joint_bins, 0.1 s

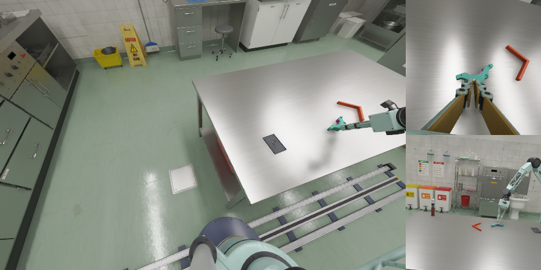R joints 14 42 105 62 23 62, 909 -101 58, 42 24 -87, 71 -69 15, 6. Torso joints 8. Base. Head 38 56. Camera 36 254 666, 44 35 -83, 62 -79 0

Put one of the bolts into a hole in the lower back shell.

128 128 128 128 128 128 9 128 128 128 128 128 128
